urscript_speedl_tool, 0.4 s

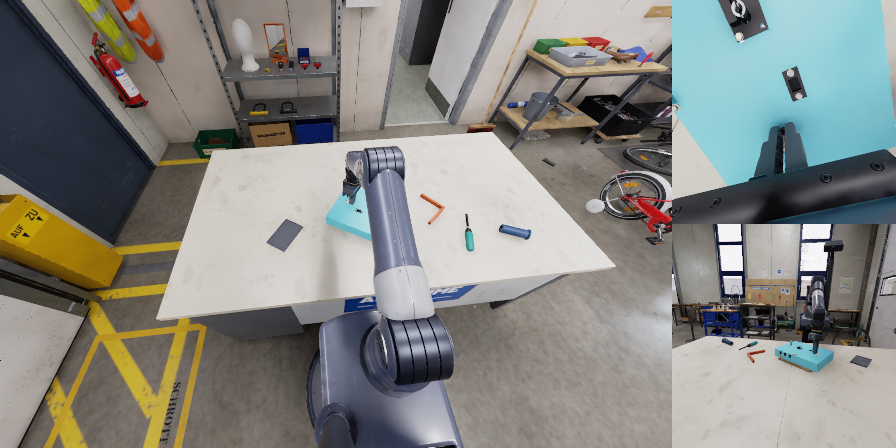R 74 761 682, 0 100 0, -51 0 -86, 6. Base. Head -6 54. Camera 843, 0 81 59, 100 0 0

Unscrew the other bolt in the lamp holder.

speedl(in_tool([-0.001, 0.000, 0.000, -0.02, 0.00, -1.90]), a=5)
rq_move(255)
set_base([0.000, 0.000, 0.000])
set_head([0.00, 0.00])
